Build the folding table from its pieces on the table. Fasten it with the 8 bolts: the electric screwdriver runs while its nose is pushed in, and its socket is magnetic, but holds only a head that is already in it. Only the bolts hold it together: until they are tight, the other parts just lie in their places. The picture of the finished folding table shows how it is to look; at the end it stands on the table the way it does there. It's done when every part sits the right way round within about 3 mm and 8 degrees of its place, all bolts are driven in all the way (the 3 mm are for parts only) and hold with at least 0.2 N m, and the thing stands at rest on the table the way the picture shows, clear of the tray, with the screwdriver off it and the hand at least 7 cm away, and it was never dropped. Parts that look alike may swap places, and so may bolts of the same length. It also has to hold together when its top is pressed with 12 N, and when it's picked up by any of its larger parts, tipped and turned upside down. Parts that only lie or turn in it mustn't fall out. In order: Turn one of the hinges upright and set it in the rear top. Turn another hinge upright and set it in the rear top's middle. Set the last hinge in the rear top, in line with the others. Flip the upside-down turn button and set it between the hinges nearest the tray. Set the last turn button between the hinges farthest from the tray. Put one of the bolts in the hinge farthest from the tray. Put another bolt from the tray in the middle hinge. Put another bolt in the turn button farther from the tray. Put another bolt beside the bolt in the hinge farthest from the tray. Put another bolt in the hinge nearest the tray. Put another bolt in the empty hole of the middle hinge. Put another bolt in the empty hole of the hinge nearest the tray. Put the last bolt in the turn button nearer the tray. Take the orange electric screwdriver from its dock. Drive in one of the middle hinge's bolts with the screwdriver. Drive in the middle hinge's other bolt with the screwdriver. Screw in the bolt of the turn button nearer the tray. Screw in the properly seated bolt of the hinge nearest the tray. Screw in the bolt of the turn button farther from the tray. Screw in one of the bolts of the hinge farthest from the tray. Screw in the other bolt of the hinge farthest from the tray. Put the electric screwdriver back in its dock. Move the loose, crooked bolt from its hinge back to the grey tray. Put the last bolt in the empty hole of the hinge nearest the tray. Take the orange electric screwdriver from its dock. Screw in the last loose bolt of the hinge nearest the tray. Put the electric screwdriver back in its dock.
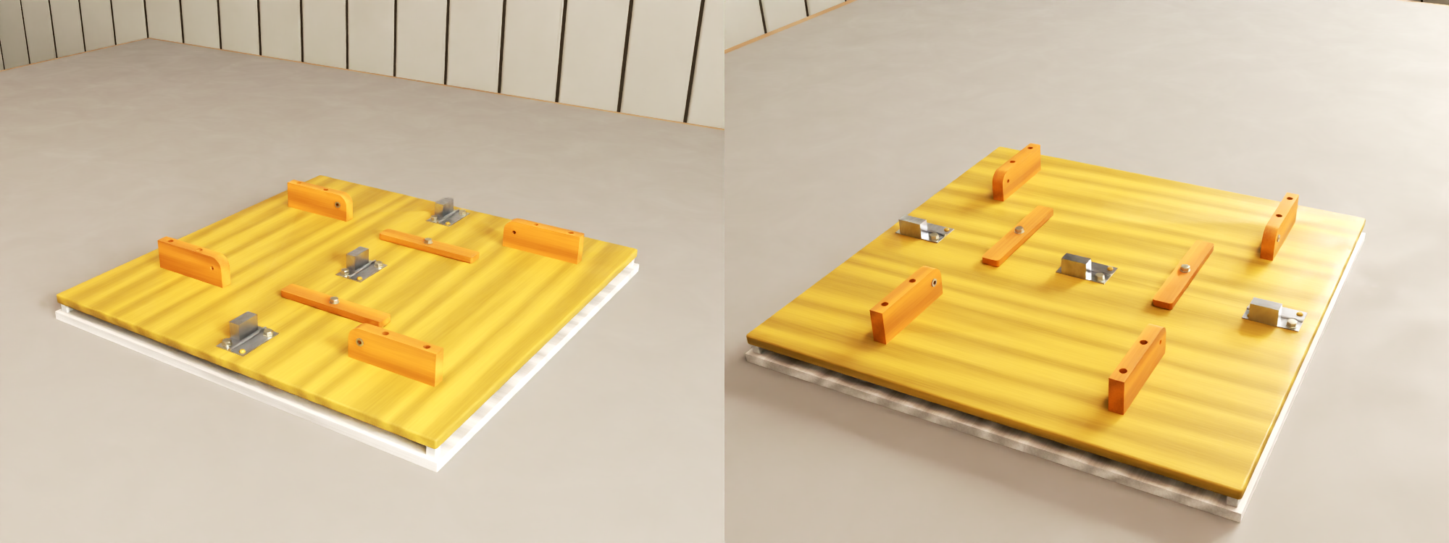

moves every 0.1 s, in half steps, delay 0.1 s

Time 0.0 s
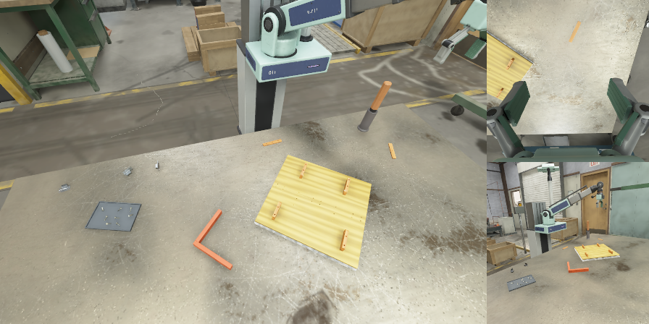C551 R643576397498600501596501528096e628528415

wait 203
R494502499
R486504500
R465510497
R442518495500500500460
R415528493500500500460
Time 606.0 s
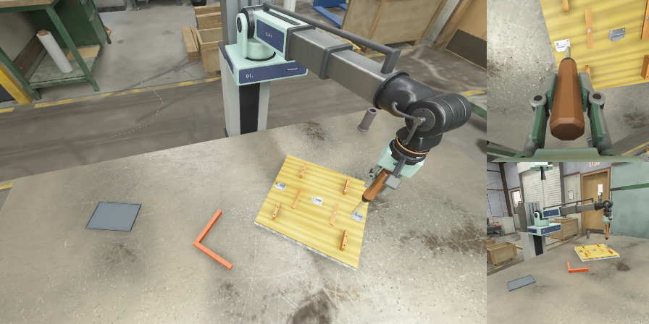C551 R587624328499600499417500556027e578569351

R497506492
hold
R495506496
hold
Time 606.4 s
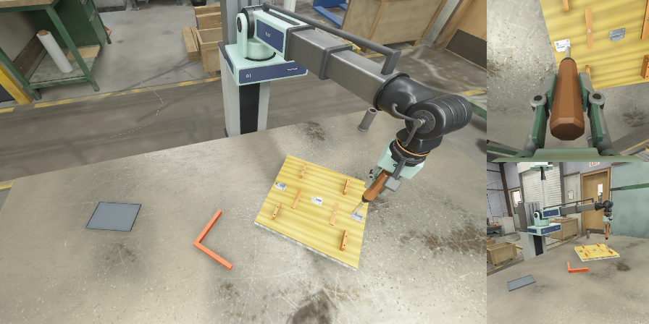C551 R587624327500600500417500556027e577569350

R494506499
R496506500
R496506500
R497506502
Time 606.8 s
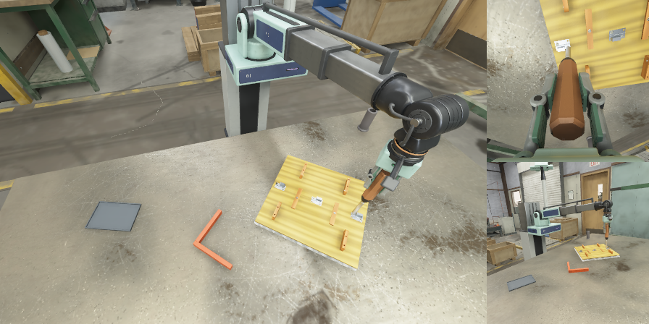C551 R587624328501600499417502556027e576569351

R498506504
R500506504
R502506503
R503506501
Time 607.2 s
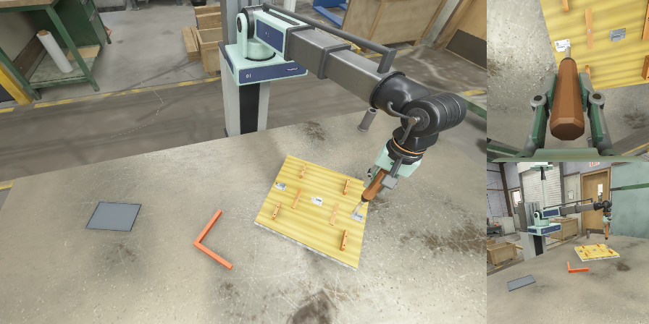C551 R587624328501600498417502556027e576569352

R502504496
hold
R500502496
hold
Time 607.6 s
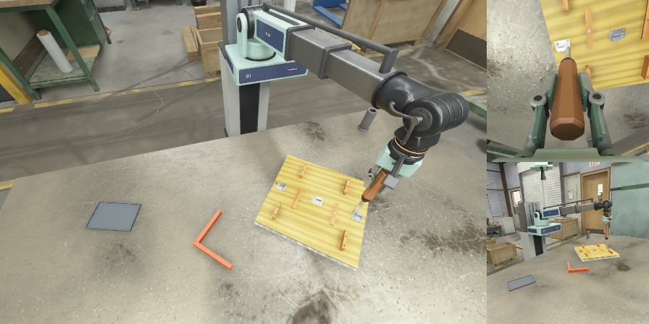C551 R587624328500600498417501556027e577569351

hold
R499506498
R499510498
R501512497
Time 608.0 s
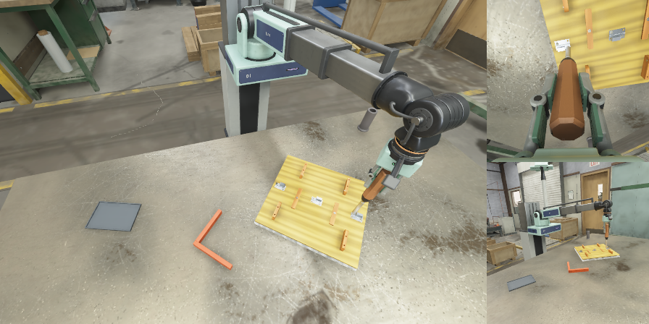C551 R587624328501600499417501556027e577569351

R501512497
hold
hold
R500510500
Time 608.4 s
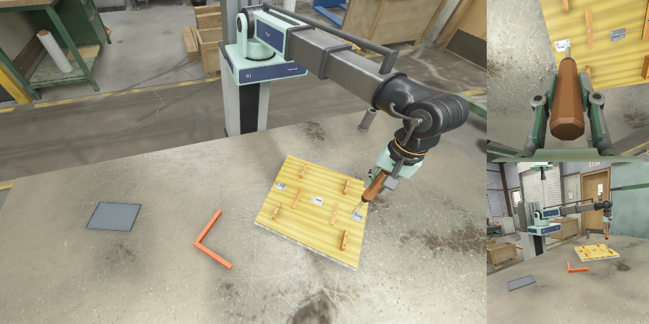C551 R587624328500600499417501556027e577569351

hold
hold
hold
hold
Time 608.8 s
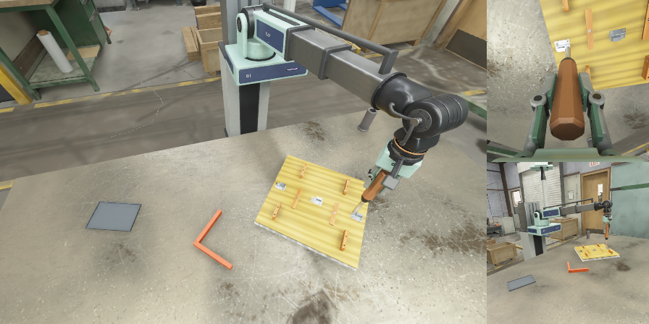C551 R587625328500600498417501556027e577569351

hold
R500510500
R500512500
R499512498
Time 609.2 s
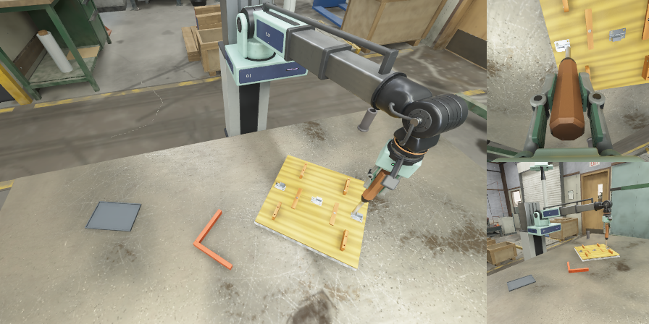C551 R587625328500600498417501556027e577569351

hold
R498512497
R500512496
hold
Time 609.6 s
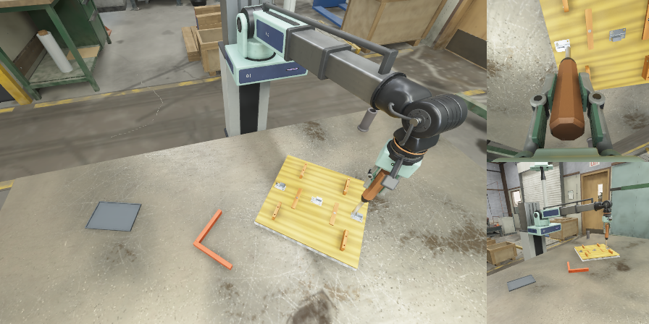C551 R587625328501600498417502556027e576569351

R502512496
R502512499
hold
hold
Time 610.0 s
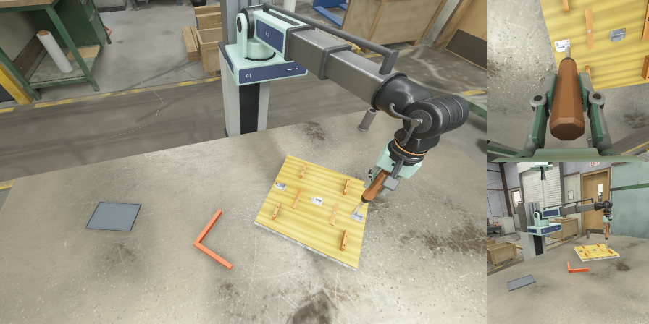C551 R587625328500600499417501556027e577569351

R499514498
hold
R499512498
hold
hold
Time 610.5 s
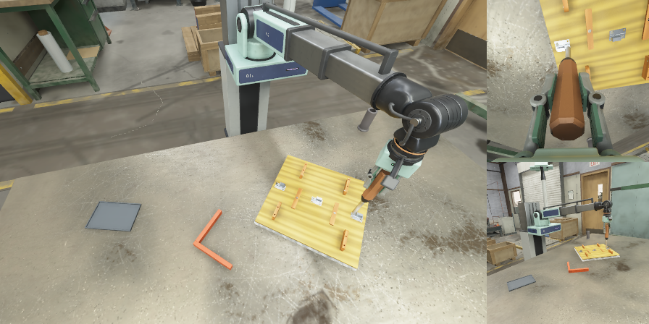C551 R587625328501600498417501556027e577569351

hold
hold
hold
hold
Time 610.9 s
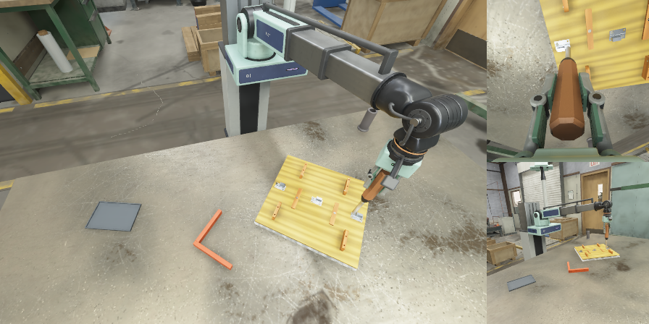C551 R587625328501600498417501556027e577569351

hold
hold
hold
R501514497
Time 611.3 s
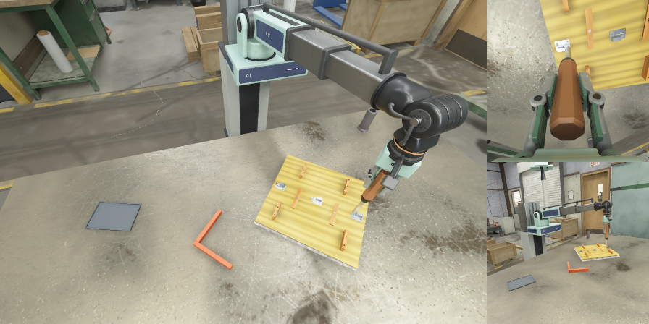C551 R587625328501600498417501556027e577569351

hold
R501512497
hold
hold
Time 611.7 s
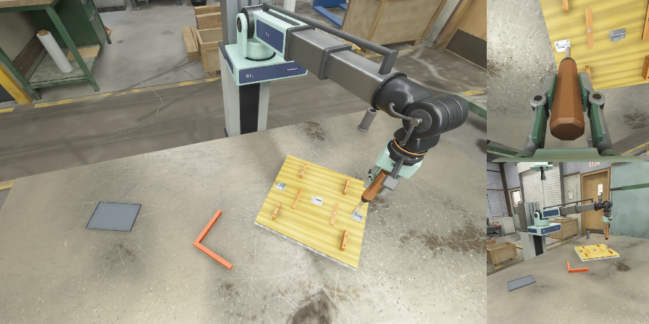C551 R587625328500600499417501556027e577569351

hold
hold
hold
hold
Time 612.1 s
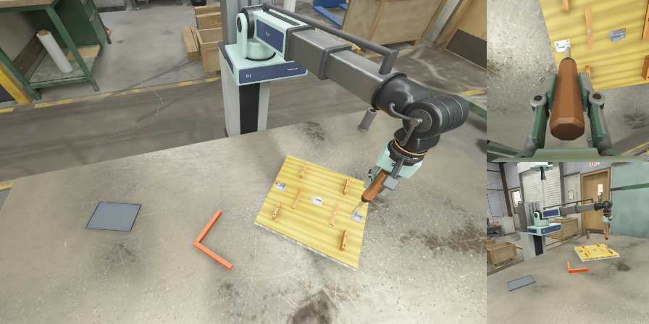C551 R587625328500600499417501556027e577569351

hold
hold
hold
hold
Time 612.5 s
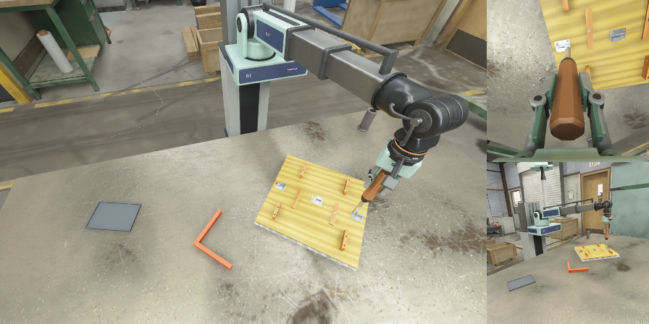C551 R587625328500600499417501556027e577569351

hold
hold
hold
R499514498
hold
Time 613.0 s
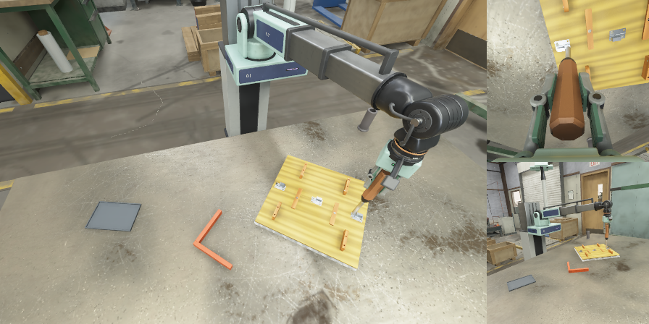C551 R587625328500600499417501556027e577569351

R499512498
hold
hold
hold
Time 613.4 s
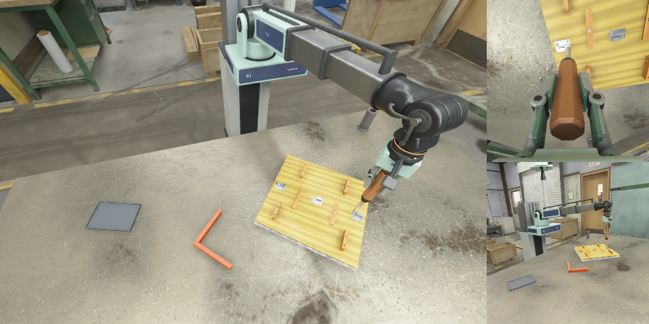C551 R587625328501600498417501556027e577569351

hold
hold
hold
hold
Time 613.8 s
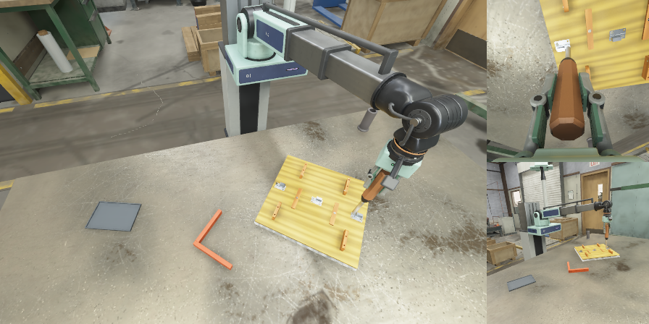C551 R587625328501600498417501556027e577569351

R501510497
R501504497
R502502499
R504502500
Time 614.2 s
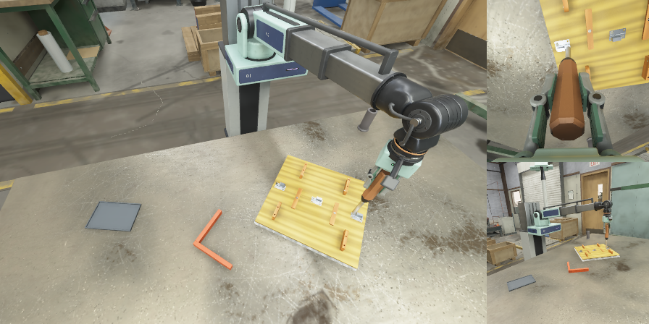C551 R587624328500600499417501556027e577569351

R504504502
hold
R500506504
R498506504
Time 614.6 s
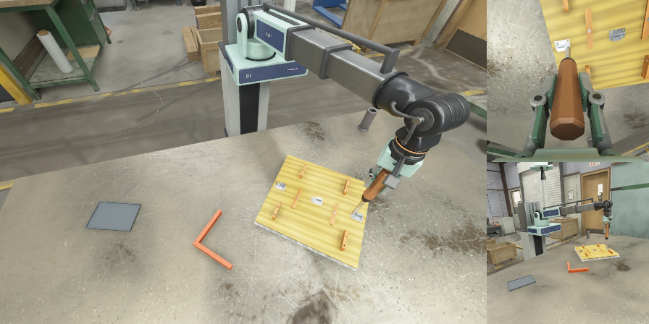C551 R587624328500600498417501556027e577569352

R497506502
R494506499
R493506497
hold
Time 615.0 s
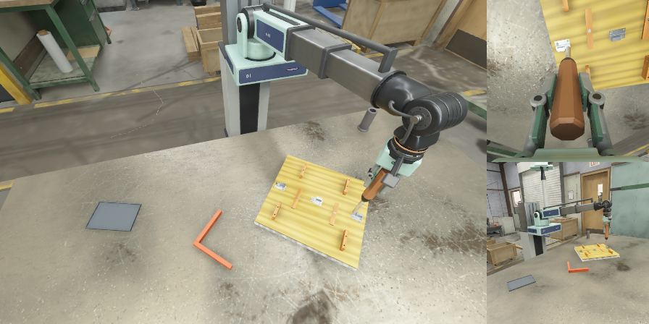C551 R587624328501600498417502556027e576569352

R495506496
R497506495
R498506494
R498506494
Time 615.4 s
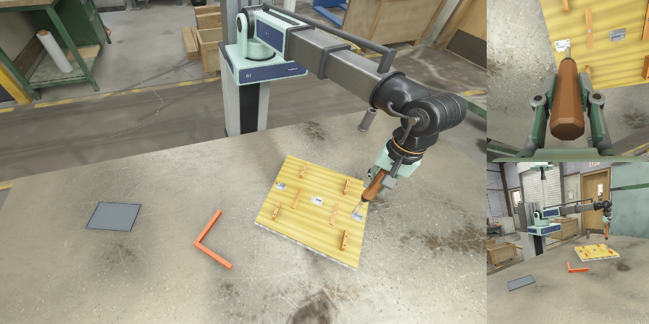C551 R586624328502600498417502556027e576569351

R500506493
R503506493
R504506495
R505506497
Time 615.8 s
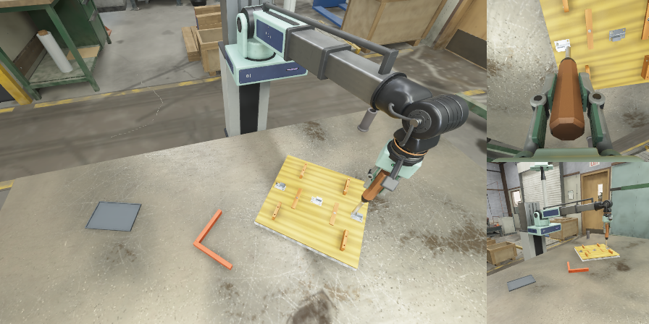C551 R587624327501600500417501556027e576569350

R505506497
R504506500
R506506501
R504506502
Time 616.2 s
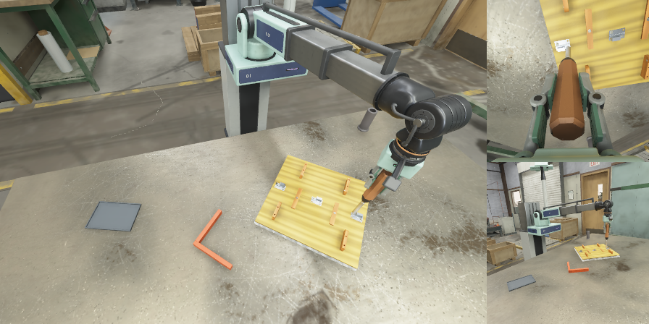C551 R587624327500600499417500556027e577569350

R501506502
R497506499
R496504498
R496502498
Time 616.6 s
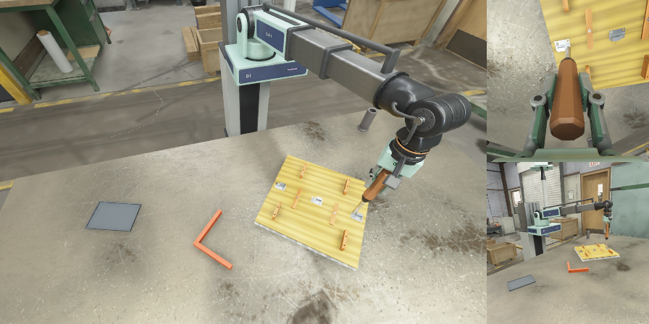C551 R587624328500600498417501556027e577569351

R499502498
hold
hold
R500508500
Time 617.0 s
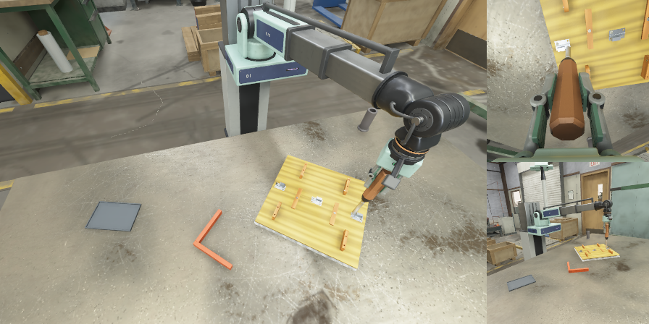C551 R587624328500600499417501556027e577568351

R499510498
R499512498
R499512498
hold
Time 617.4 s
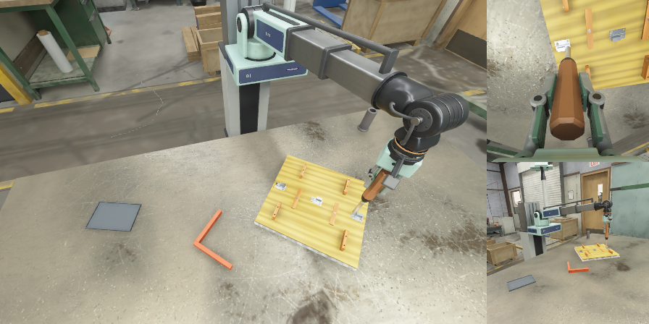C551 R587624328501600498417501556027e577569351

hold
hold
hold
hold
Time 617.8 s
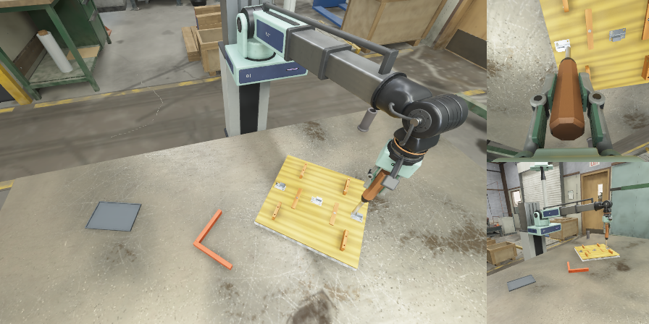C551 R587625328501600498417501556027e577569351

hold
hold
R502510499
R500512500
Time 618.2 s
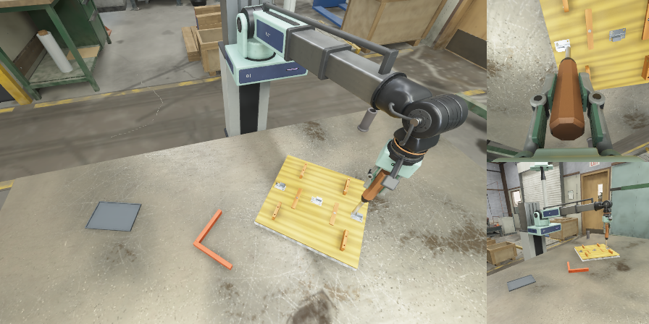C551 R587625328501600498417501556027e577569351

hold
hold
R498512497
hold
